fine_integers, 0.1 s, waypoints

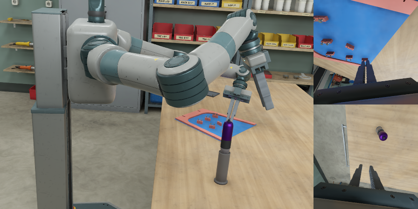R 585 -419 312, 40 -14 -90, 19 98 -6, 27. L 669 82 52, -36 -53 -77, 89 -45 -11, 6. Base. Camera 103 -1354 632, 14 93 -33, 99 -13 6
58541,-41917,31165,2371,27003,-1416,2730,66897,8212,5235,22991,14700,-9079,595,0,0,0

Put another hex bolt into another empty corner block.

58531,-41851,31192,2366,27089,-1354,2730,66223,6747,4924,22999,14702,-9076,0,5,-59,2
